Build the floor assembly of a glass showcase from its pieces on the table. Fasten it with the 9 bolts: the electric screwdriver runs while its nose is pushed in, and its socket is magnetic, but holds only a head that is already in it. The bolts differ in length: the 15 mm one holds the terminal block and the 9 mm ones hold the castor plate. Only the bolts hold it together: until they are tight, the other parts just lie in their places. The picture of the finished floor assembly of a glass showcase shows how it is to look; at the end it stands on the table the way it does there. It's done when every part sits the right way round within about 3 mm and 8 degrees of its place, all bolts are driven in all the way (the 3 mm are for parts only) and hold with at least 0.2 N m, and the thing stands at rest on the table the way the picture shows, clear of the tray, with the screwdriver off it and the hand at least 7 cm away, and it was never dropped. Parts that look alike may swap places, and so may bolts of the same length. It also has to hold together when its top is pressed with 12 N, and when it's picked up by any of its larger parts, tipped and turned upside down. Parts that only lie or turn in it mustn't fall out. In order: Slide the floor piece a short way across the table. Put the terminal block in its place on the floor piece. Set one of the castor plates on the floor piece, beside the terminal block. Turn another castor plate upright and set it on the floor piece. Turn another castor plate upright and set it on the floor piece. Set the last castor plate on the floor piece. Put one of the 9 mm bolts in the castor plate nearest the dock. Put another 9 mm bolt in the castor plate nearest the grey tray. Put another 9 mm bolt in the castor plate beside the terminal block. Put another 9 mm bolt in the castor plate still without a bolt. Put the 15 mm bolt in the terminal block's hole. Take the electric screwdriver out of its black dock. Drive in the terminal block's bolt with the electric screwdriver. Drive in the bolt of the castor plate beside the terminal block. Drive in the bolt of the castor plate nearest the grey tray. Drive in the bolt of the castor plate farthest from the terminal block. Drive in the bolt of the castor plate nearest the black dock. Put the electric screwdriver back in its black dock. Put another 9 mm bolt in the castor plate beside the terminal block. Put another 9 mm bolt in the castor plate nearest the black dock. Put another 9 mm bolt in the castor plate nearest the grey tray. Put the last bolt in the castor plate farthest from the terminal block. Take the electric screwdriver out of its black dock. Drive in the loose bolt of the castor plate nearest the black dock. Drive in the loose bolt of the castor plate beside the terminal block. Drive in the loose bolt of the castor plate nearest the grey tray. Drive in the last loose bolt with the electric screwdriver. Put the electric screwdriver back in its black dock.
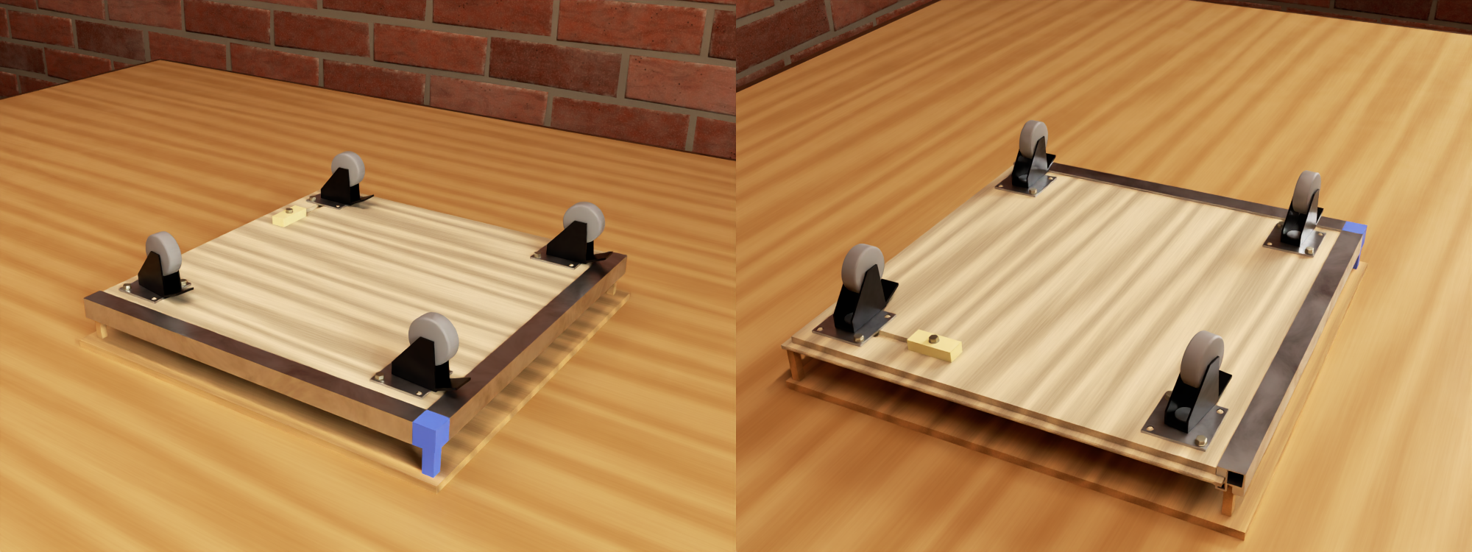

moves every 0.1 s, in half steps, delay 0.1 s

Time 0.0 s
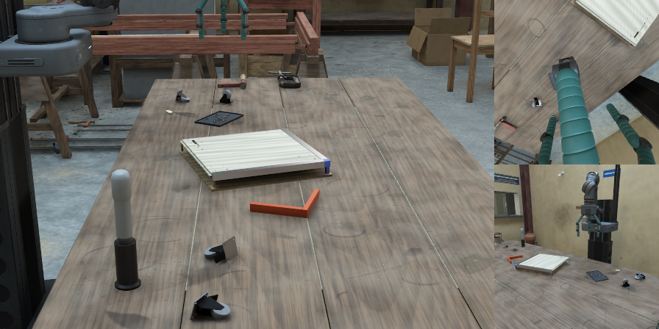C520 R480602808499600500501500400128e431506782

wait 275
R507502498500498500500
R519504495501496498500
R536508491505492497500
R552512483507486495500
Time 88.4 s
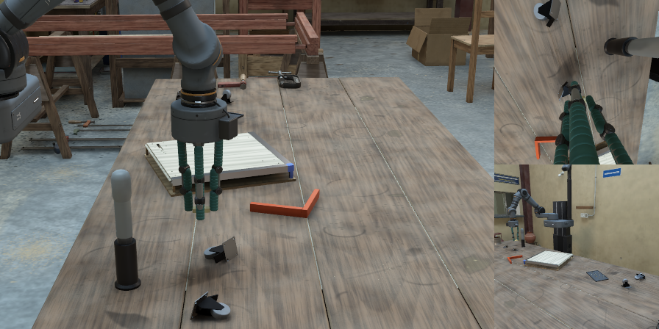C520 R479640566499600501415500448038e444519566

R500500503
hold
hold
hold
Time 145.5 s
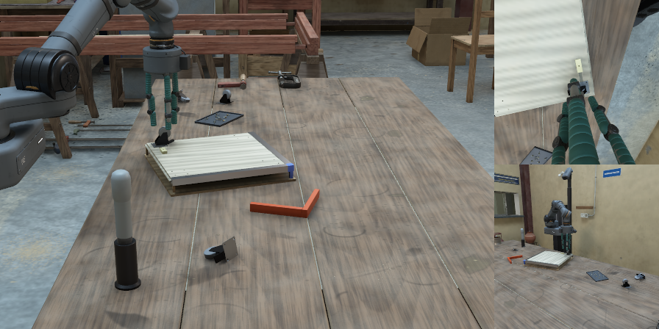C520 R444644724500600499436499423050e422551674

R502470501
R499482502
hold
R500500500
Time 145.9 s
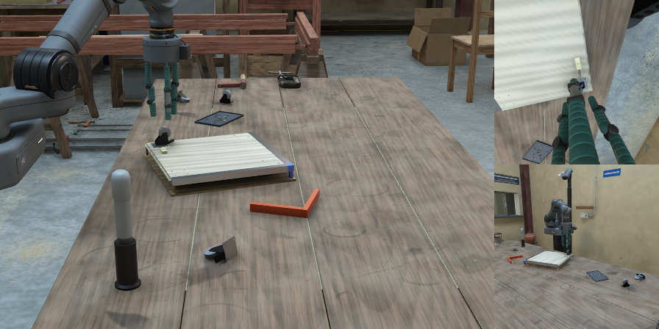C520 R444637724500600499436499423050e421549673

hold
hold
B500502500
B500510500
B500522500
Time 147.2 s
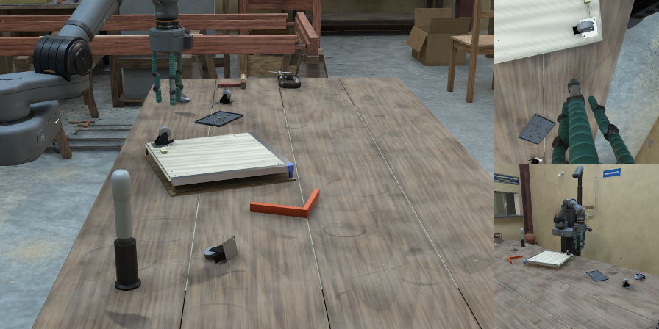C520 R443638766500600498436499423050e420549714

B500542500
B500531500
B500519500
hold
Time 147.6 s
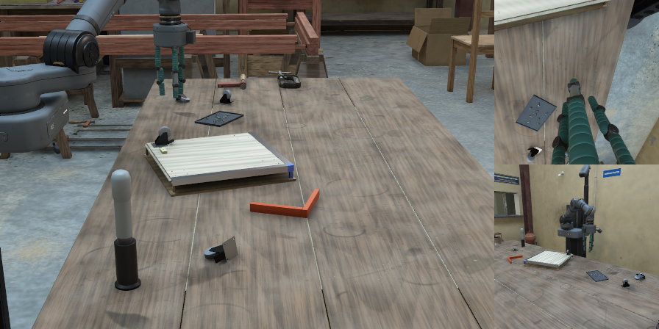C520 R443638785500600498436498423050e420549734

hold
hold
hold
hold
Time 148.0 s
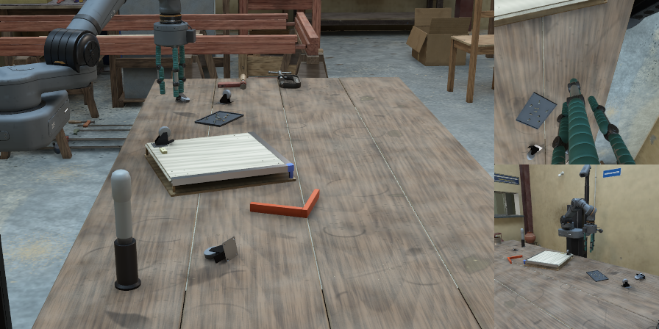C520 R443637786500600499436499423050e420549735

hold
hold
hold
hold
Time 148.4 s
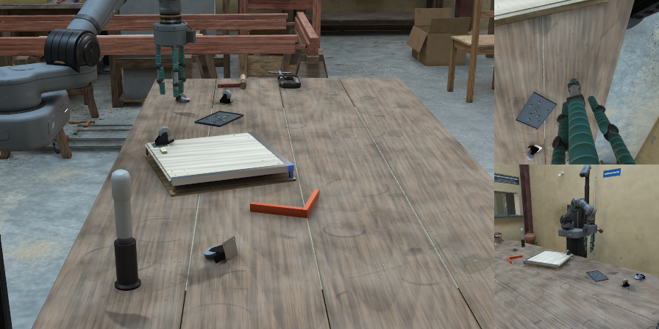C520 R443637786500600498436499423050e420549735

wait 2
R502500491500502500500
R504500483500506500500
R508500465500512500500
R510500449500516500500
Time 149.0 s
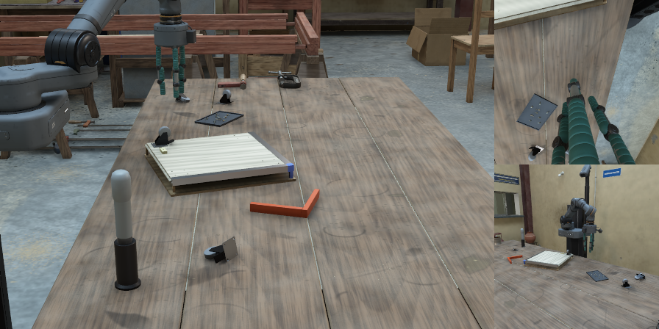C520 R443638785500600498434499425050e420548734

R516500430500522500500
R519500417500528500500
R522500407500532500500
R523498405500532500500
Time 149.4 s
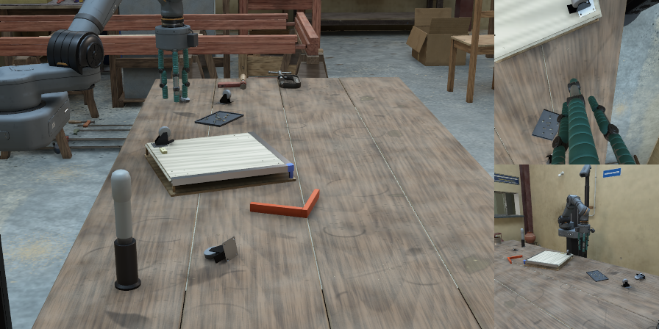C520 R446638770500600499423500437050e422540722

R523498405499532502500
R521500404499534502500
R520500406500534500500
R519498407500532500500
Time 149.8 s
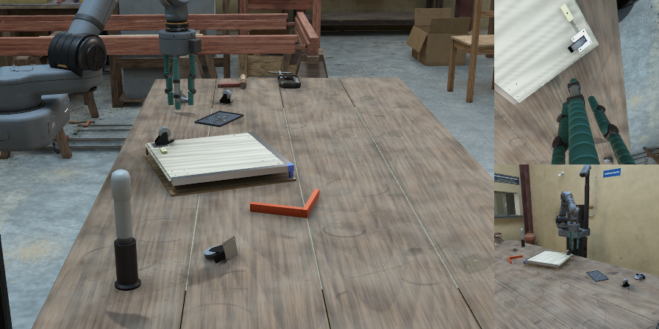C520 R452638749500600499409500459050e425533707

R520498406499532502500
R523500402499532502500
R524502404499532502500
R524502404499532502500
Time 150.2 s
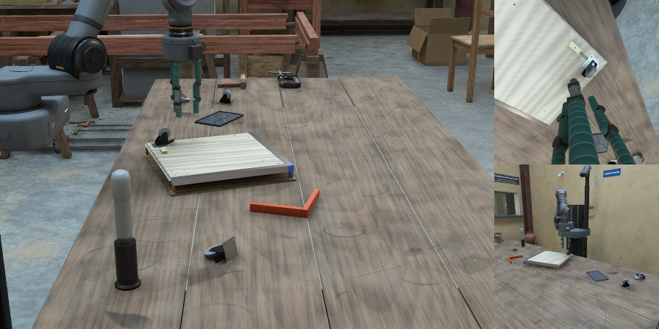C520 R456637728500600500402500483050e427527692

R523500405498532499500
R523500405498534499500
R524500404500534500500
R523500402499532502500
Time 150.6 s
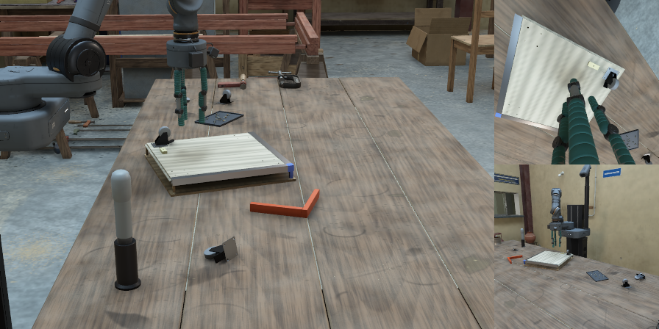C520 R462637707500600500400500508050e428525678

R521500401499532502500
R519500404500532500500
R520500406498532499500
R523502405498534499500
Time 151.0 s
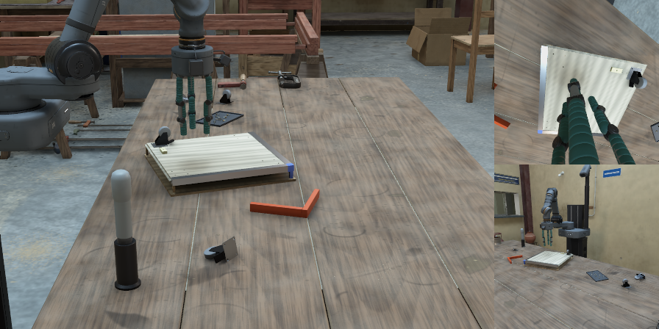C520 R467637685500600501406499533050e429523665

R524500404500534500500
R524498404499532502500
R524498404497532500500e509506445
R524502404498532499500
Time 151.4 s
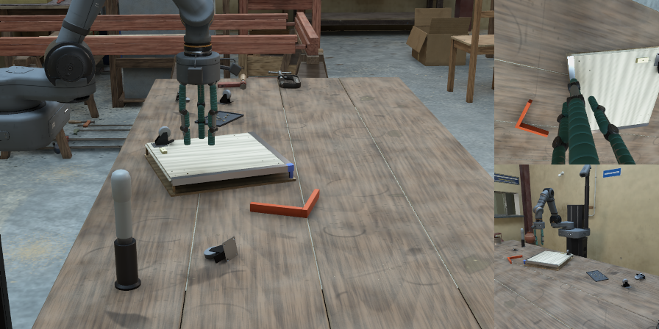C520 R472637664499600501417499556050e430523654

R521502401500532500500
R521502401500534500500
R523500405498532499500
R522498407498532499500
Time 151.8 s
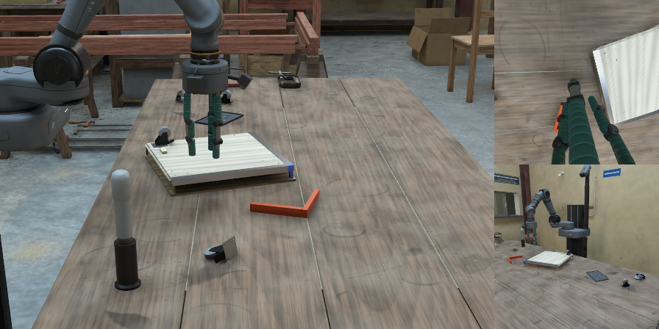C520 R477638642499600501434499575050e433525641

R522500407498532499500
R520502406498532499500
R520500406498534499500
R522498407498534499500
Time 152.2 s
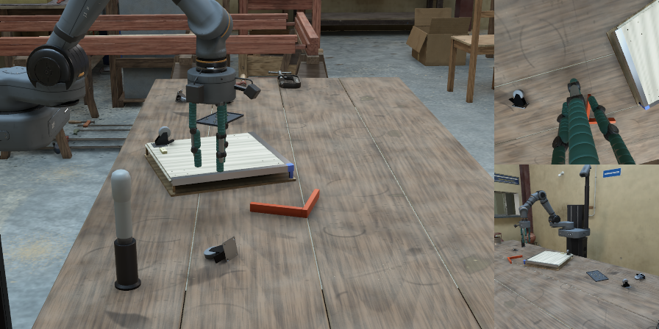C520 R482638621500600501455499589050e436528630

R523500405500532500500
R524502404500532500500
R521502404498532499500
R518500409497532497500
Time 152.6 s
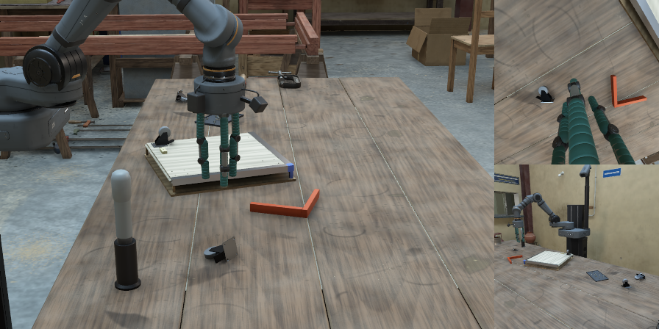C520 R487638600499600502479498598050e440534619

R506502420495528496500
R492508431495522493506
R480518448496516492500
R475528464495512493500
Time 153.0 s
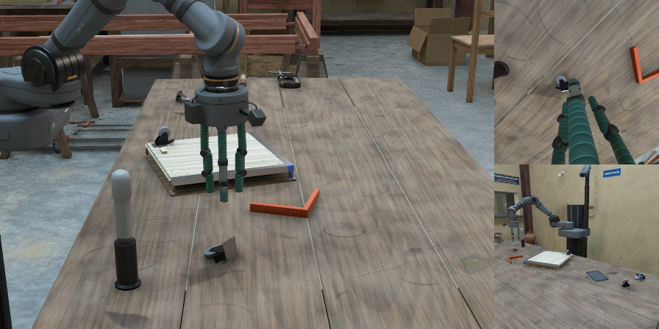C520 R488639582502600500500500600051e441538609

R475540483495506493500
R477550494495502493500
R484550497
R493544499
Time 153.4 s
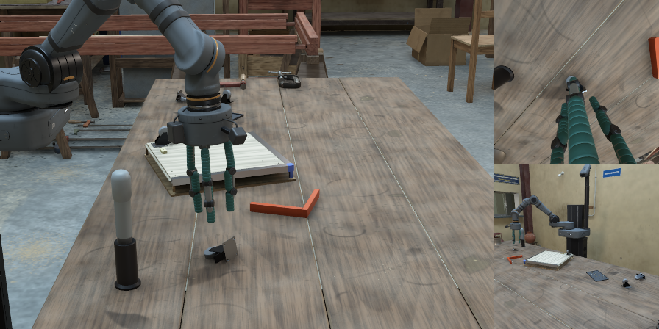C520 R483647577507600497506503600056e438538606

R500534500
R502520501
R502508501
R500502500
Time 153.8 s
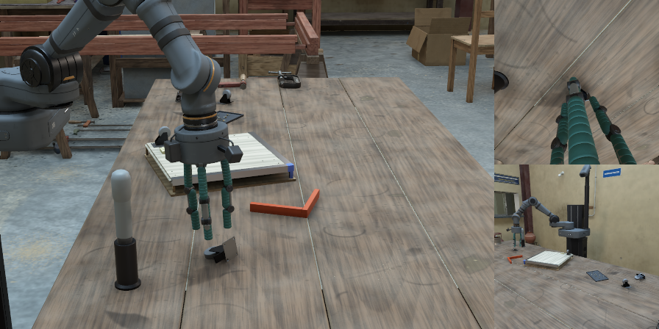C520 R482655577507600496506503600056e441541604

hold
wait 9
R499502502
R496506502
R493512502
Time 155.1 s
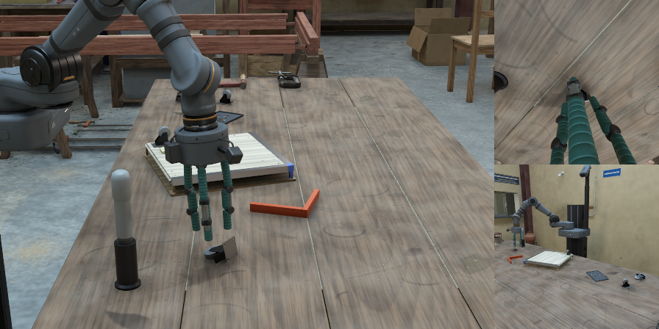C520 R482656577507600496506504600056e441541604

R490518502
R490526502
R493530502
R496530502
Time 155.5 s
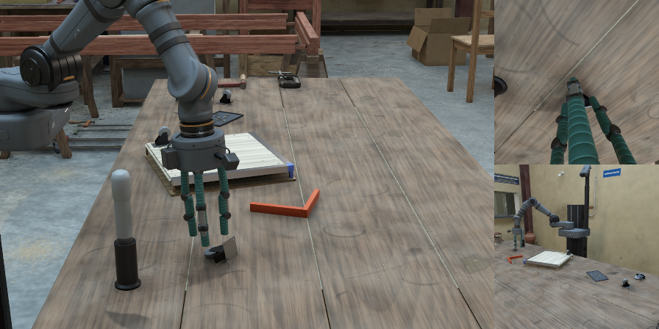C520 R480660578507600496506504600056e442543603

R497530500
R497524500
R500514500
R501508498
